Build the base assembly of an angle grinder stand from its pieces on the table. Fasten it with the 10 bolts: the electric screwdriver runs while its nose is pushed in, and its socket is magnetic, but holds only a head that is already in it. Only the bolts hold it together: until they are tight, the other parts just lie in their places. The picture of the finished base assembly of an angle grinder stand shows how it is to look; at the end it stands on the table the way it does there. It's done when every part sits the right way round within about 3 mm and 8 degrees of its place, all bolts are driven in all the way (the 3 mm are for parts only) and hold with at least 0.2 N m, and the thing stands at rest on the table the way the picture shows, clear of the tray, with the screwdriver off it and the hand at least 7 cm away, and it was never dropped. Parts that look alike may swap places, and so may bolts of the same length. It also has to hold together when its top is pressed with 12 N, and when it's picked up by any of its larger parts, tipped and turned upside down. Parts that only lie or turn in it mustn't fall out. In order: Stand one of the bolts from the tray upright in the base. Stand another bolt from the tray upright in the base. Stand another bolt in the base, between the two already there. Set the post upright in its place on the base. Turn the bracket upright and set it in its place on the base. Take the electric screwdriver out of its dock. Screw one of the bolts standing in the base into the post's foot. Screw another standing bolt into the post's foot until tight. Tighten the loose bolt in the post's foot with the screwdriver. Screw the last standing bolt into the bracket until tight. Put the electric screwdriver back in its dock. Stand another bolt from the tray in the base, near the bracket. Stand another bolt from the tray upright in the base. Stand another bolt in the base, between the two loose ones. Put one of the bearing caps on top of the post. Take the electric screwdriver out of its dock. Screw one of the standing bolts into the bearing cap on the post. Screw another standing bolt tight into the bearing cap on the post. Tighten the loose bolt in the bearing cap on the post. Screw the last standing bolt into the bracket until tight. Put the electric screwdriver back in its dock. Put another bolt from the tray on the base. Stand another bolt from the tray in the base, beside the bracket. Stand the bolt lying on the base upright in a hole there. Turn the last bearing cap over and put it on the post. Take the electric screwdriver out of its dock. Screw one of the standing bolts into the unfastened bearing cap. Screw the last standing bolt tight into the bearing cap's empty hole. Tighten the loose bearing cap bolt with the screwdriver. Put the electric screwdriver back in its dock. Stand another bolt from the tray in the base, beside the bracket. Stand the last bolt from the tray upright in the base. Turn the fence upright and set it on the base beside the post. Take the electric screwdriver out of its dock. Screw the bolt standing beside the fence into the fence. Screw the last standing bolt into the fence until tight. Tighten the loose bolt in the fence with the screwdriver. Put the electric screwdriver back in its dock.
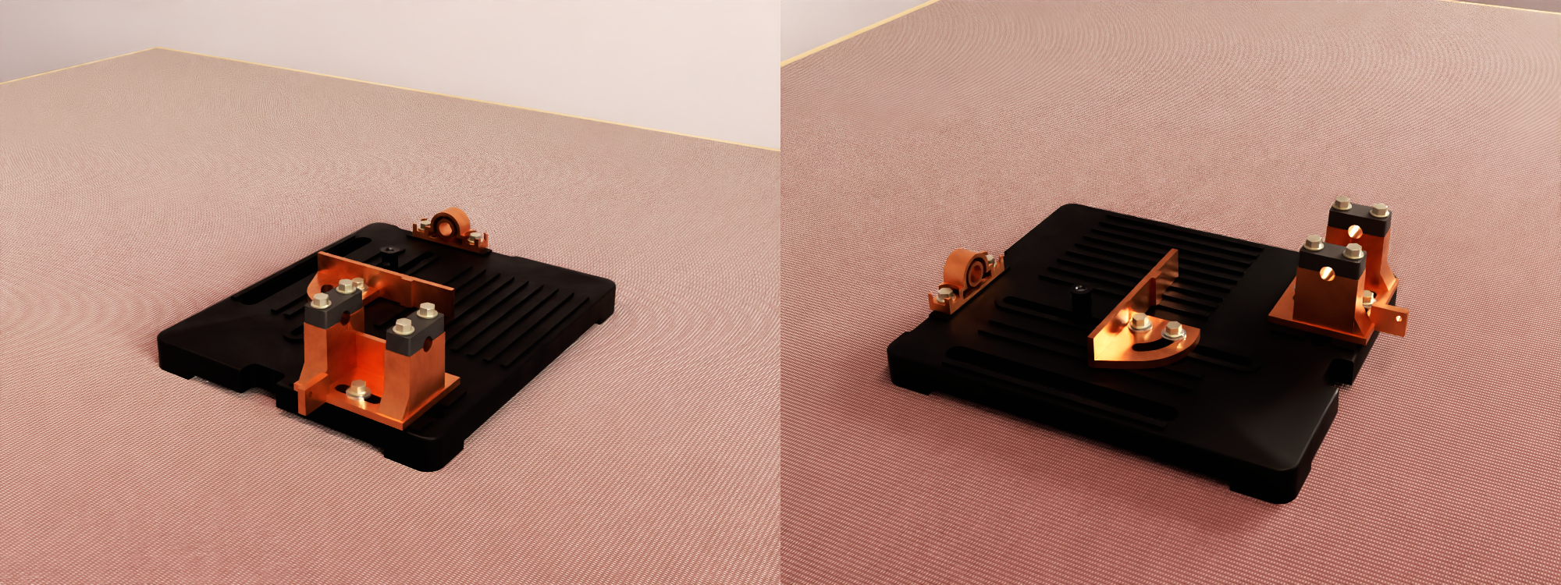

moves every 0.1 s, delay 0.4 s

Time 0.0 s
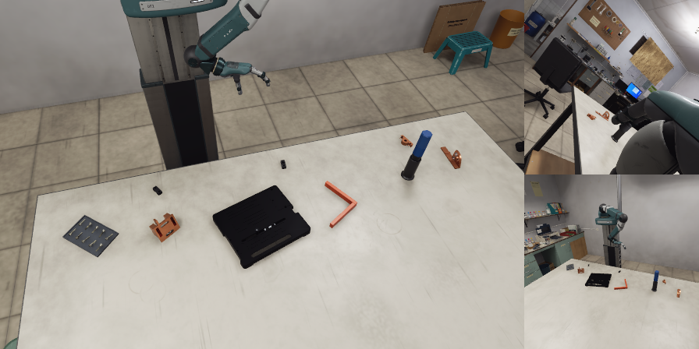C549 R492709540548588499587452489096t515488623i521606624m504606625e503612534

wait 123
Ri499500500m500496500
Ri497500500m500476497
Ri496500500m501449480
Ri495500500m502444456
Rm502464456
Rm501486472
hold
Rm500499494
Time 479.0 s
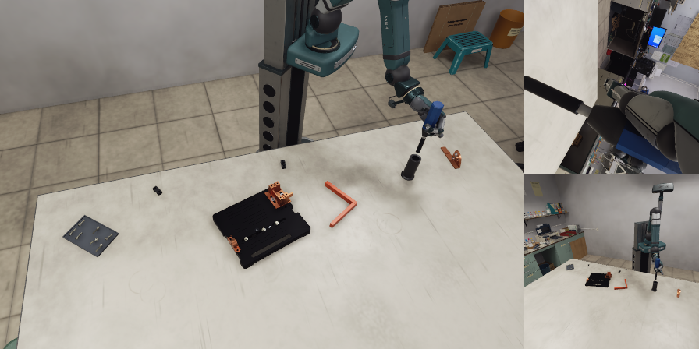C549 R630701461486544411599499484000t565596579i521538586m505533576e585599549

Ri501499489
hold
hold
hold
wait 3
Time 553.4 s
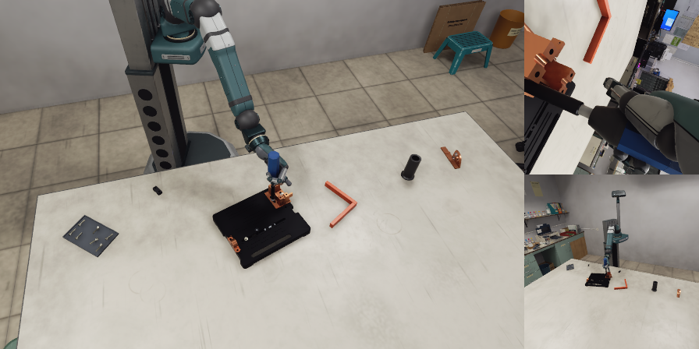C549 R507723429482544412598500480000t566596579i521535583m505531573e456639539

Rm501503489
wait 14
R500501499
R500503499
R500504499500500500500
R499504499
R499504500
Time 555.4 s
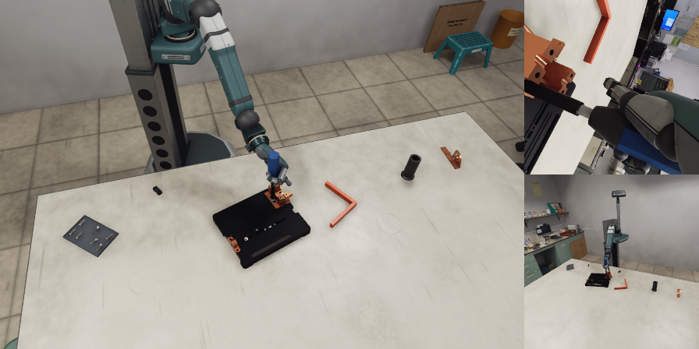C549 R507723429482544412598500480000t566596579i521535583m505531572e456640539

hold
hold
hold
R500504500
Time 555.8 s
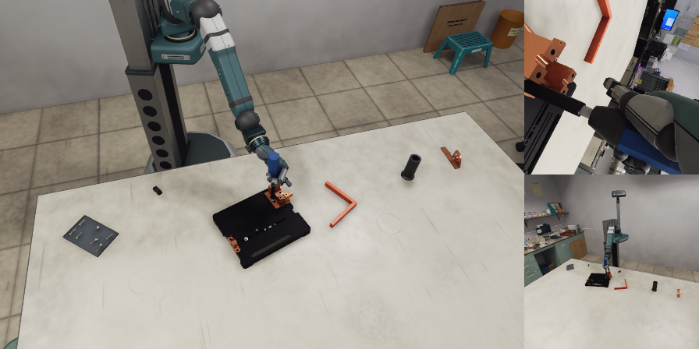C549 R507724429482544412598500480000t566596579i521535583m505531572e456640538

hold
R499504499
hold
R499504500
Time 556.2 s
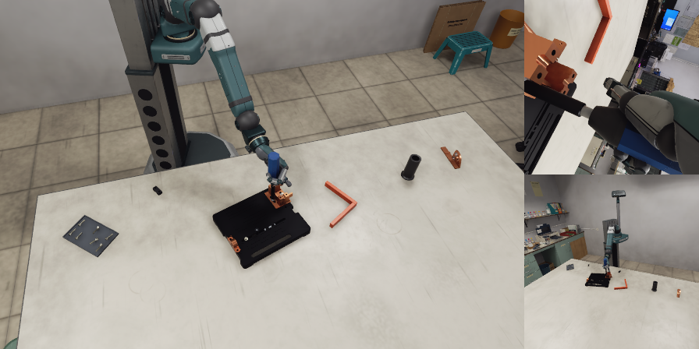C549 R507724429482544412598500480000t566596579i521535583m505531572e456640538

hold
hold
R499504500
hold
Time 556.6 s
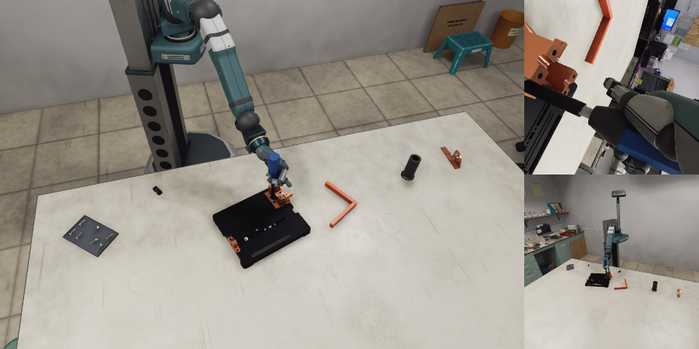C549 R507724429482544412598500480000t566596579i521535583m505531572e456641538

R499504499
R499504499
hold
hold
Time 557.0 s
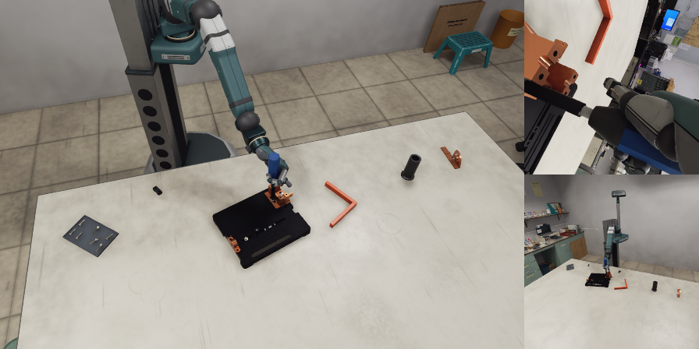C549 R507725429482544412598501480000t566596579i521535583m505531572e456641538

hold
R499504500
hold
hold
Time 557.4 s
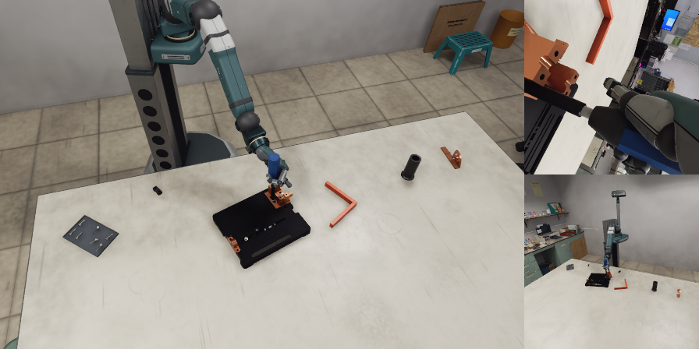C549 R507725429482544412598501480000t566596579i521535583m505531572e456641538

hold
hold
hold
R499504499
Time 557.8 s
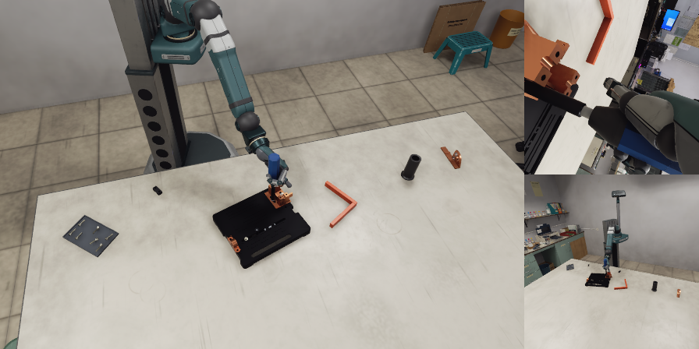C549 R507725429482544412598501480000t566596579i521535583m504531572e456641538

hold
hold
R499503500i501500489
hold
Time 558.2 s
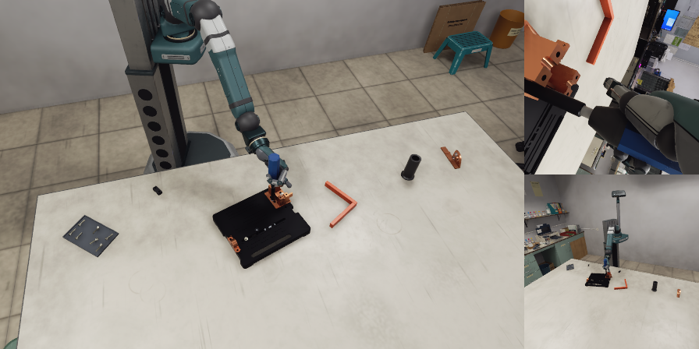C549 R507725429482544412598501480000t566596579i521535583m504531572e456641538

R499503500
hold
hold
hold
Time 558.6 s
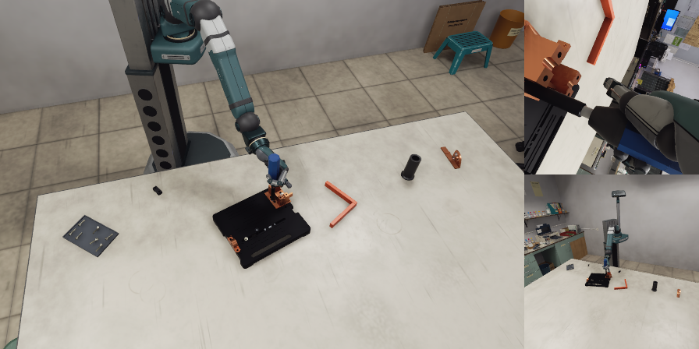C549 R507726429482544412598501480000t566596579i521535583m504531573e456642538

hold
hold
hold
hold
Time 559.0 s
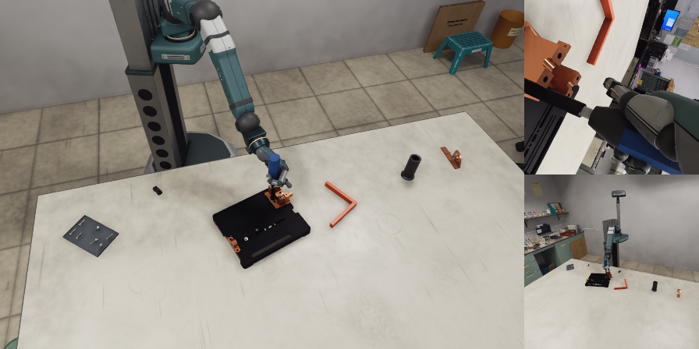C549 R507726429482544412598501480000t566596579i521535582m504531572e456641538

hold
hold
hold
hold
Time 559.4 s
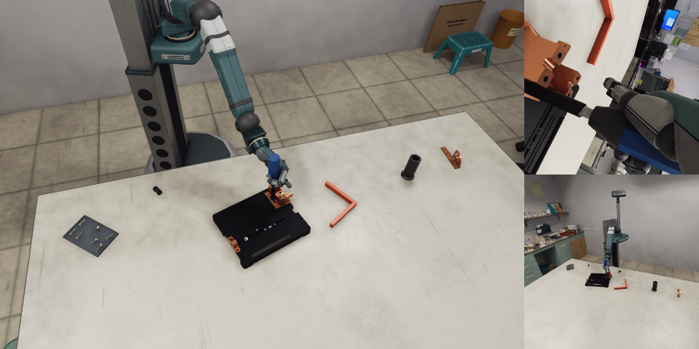C549 R507726429482544412598500480000t566596579i521535582m504531572e456641538

hold
hold
hold
hold
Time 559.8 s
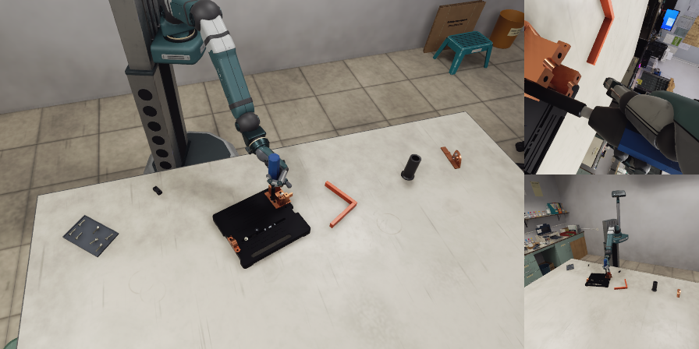C549 R507726429482544412598500480000t566596579i521535582m504531572e456641538

hold
hold
hold
hold
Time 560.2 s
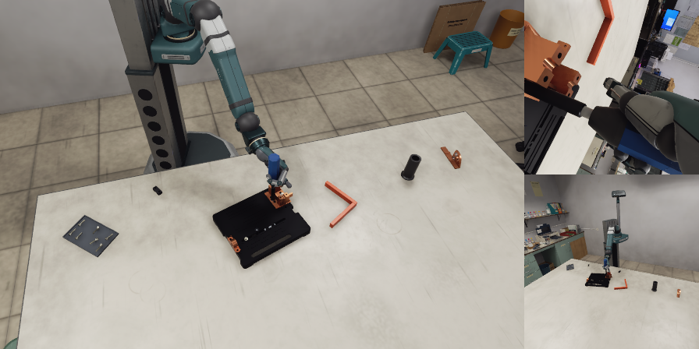C549 R507726429482544412598500480000t566596579i521535582m504531572e456641538

hold
hold
hold
R499502500
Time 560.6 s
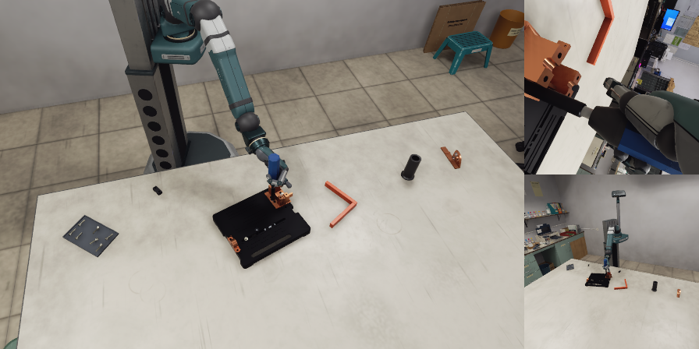C549 R507726429482544412598500480000t566596579i521535582m504531572e456641538

R499500500
R499497500
R499494499
R499488499
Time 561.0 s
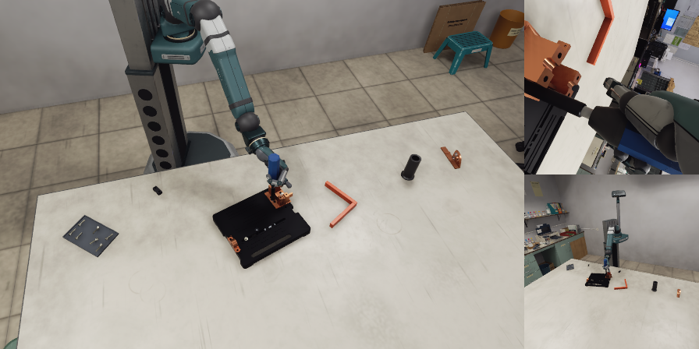C549 R507726429482544412598500480000t566596579i521535582m504531572e456641538

R499481499
R499480500
R500486501
R501492500
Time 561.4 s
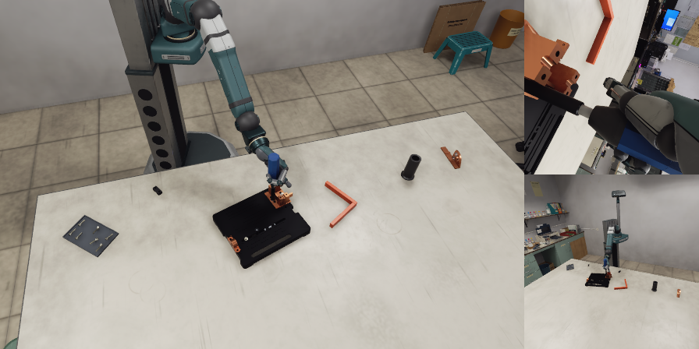C549 R507723429482544412598500480000t566596578i521535582m505531572e456640538

hold
hold
hold
hold
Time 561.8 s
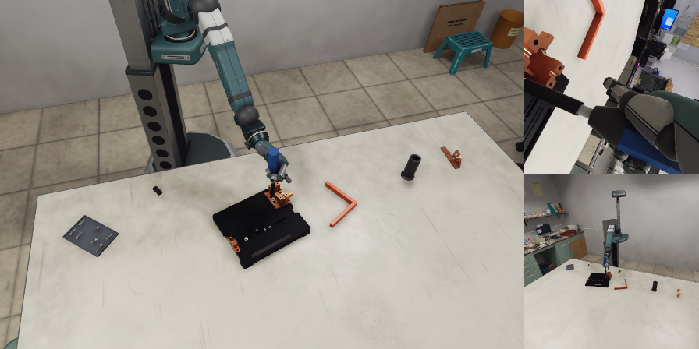C549 R507718428482543412598500480000t566596578i521535582m505531572e455636540

hold
R500499501
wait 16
R500496501
R501492502
R501484502
R501477501
R500471500
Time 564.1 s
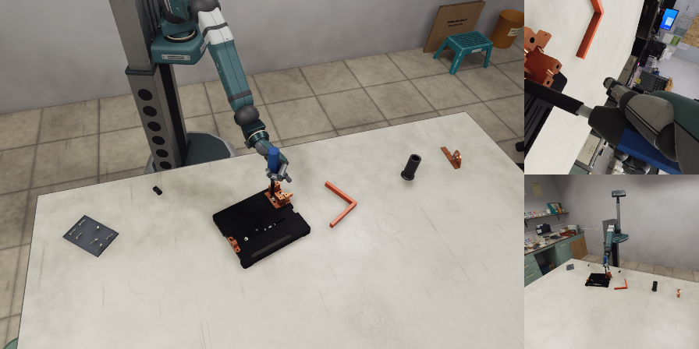C549 R506718428481543412598500480000t566596578i521535582m505531572e455636540

R500470501
R500475501
R501483501
R500492500
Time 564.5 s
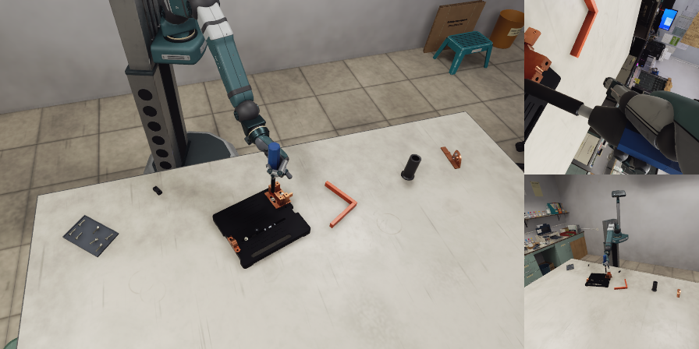C549 R507711429482543412598500480000t566596578i521535582m505531572e454631542

hold
hold
hold
hold
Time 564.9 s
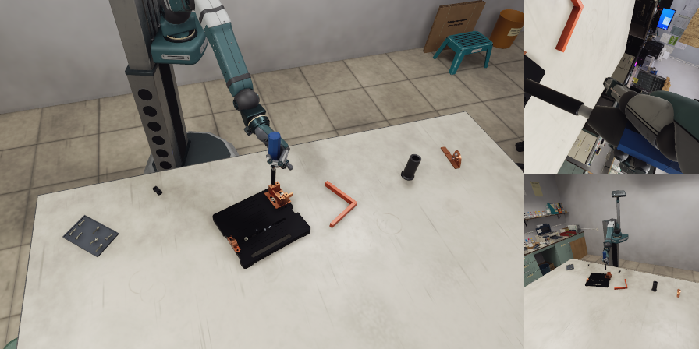C549 R507702429482543412598500480000t566596578i521535582m505531572e453627544

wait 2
R501499501 B503500500
B511500500
B522500500
B532500500
B542500500
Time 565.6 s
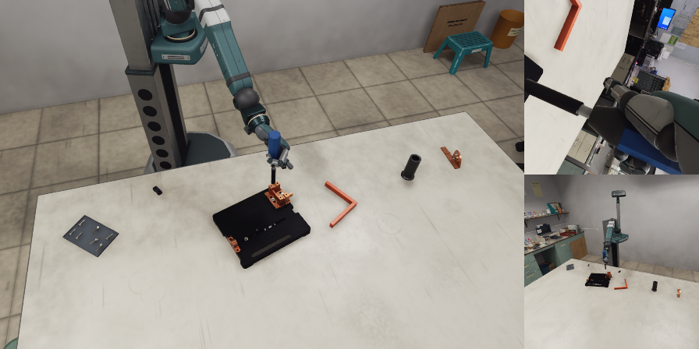C549 R507702429482543412598500480000t566596578i521535582m505531572e453627544

B550500500
B558500500
B564500500
B568500500
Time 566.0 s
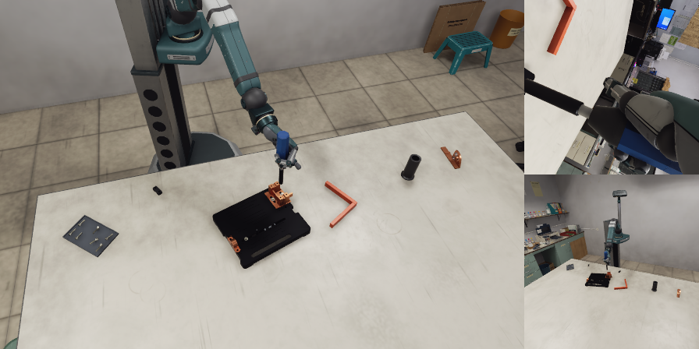C549 R517702428482543412598500480000t566596578i521535582m505531572e465627543

B570500500
B572500500
B572500500
B570500500
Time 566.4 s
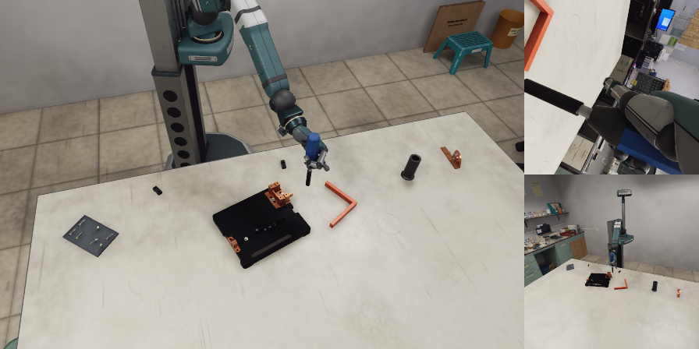C549 R541702426482543412598500480000t566596578i521535582m505531572e491627541

B566500500
B560500500
B553500500
B546500500
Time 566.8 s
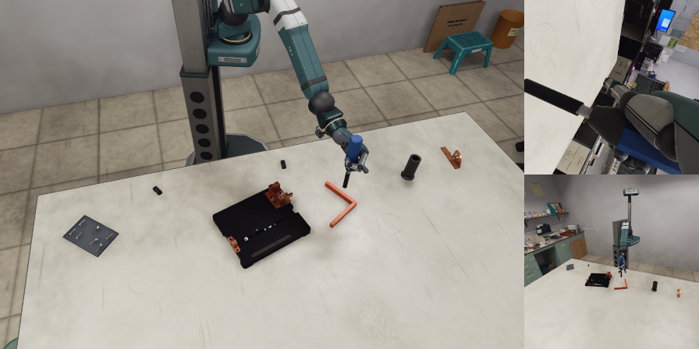C549 R570702424482543412598500480000t566596578i521535582m505531572e520627539

B537500500
B527500500
B516500500
hold
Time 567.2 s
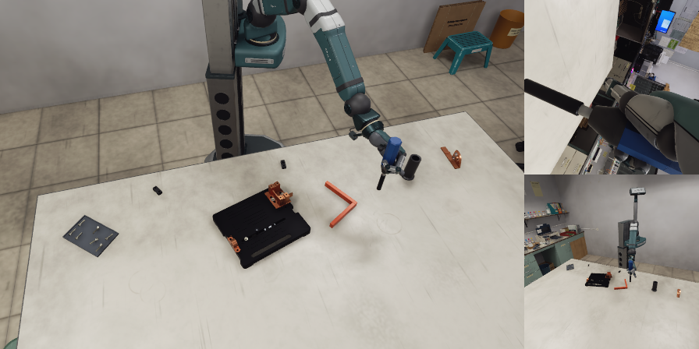C549 R594702422482543412598501480000t566596578i521535582m505531572e542627537

hold
hold
hold
hold
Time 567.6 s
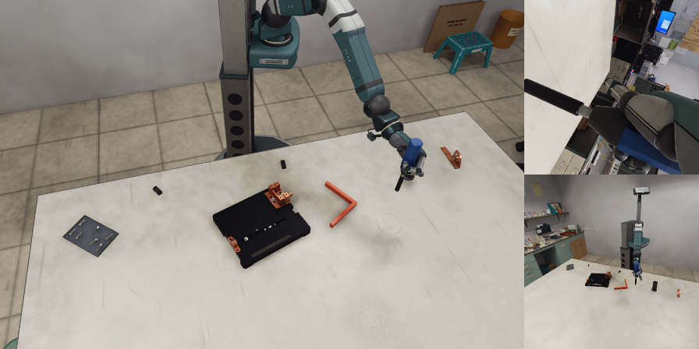C549 R604702421482543412598501480000t566596578i521535582m505531572e550627536

R500499501
hold
hold
hold
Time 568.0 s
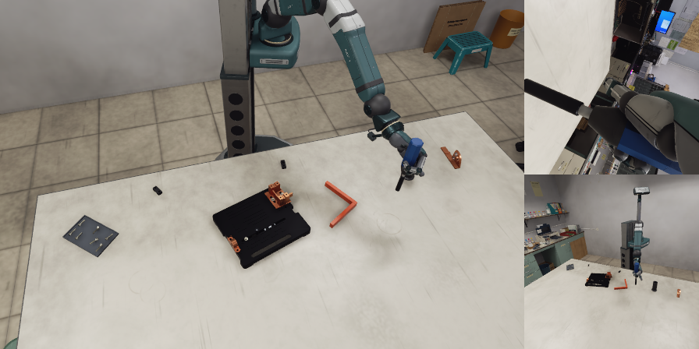C549 R604702421482543412598500480000t566596578i521535582m505531572e550627536

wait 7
R497499501
R490499501501501500500
R479500500501503500500
R467502498501505500500
